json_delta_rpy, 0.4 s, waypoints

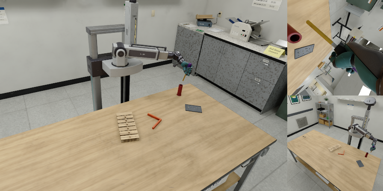R 452 511 1009, 81 -49 -32, 40 87 -29, 0, tips 35 65 101, 19 34 78, 5 29 74, -9 26 68, -20 27 68. Base. Camera 1591 -749 1815, -69 47 -55, 53 85 6

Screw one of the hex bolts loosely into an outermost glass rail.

{"arm": {"position": {"x": 12.6, "y": -10.6, "z": -12.4}, "rotation": {"roll": 14.4, "pitch": 14.6, "yaw": -14.9}, "thumb": {"thumb_x": -1.0, "thumb_y": 3.0, "thumb_z": -1.0}, "index": {"index_x": 0.2, "index_y": -1.2, "index_z": -1.9}, "middle": {"middle_x": 0.0, "middle_y": -0.2, "middle_z": -0.3}, "ring": {"ring_x": 0.3, "ring_y": 0.9, "ring_z": -7.1}, "little": {"little_x": 2.0, "little_y": 0.0, "little_z": -17.0}}}
